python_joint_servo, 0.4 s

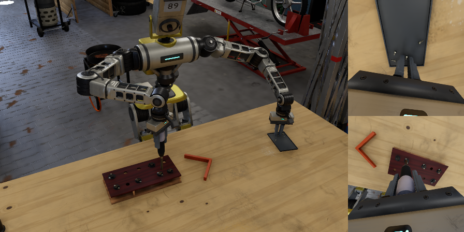R joints 99 47 -99 100 -84 87 22, 460 -209 981, -1 1 -100, 50 -87 -1, 34. L joints 43 71 -65 81 -101 68 -20, 400 478 775, -1 0 -100, -48 -88 0, 10. Torso joints 418. Base. Camera 1428 -606 1794, -76 36 -55, 42 91 0
right.servo_j([1.730, 0.816, -1.719, 1.737, -1.460, 1.517, 0.392])
right.gripper.move(0.034)
left.servo_j([0.756, 1.245, -1.140, 1.414, -1.763, 1.190, -0.352])
left.gripper.move(0.010)
torso.move(0.418)
base.move(0.000, 0.000, 0.000)

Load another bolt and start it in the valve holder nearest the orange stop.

right.servo_j([1.726, 0.824, -1.723, 1.755, -1.469, 1.507, 0.402])
right.gripper.move(0.025)
left.servo_j([0.751, 1.257, -1.139, 1.427, -1.760, 1.185, -0.349])
torso.move(0.426)
